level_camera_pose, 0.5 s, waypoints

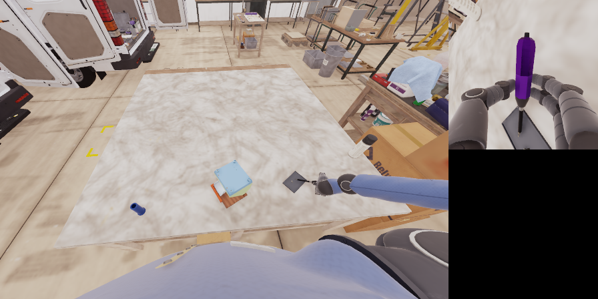R 614 895 427, 44 78 45, -15 55 -82, 24, tips 0 -24 176, 15 22 178, -15 22 178. Base. Head -4 51. Camera 953, 0 78 62, 100 1 0
R654724357544578545485555418024t500500500i500500500m500500500 B500500500 E500500

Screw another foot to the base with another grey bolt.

R646723361543578546487556418009t500527488i500475489m500475490
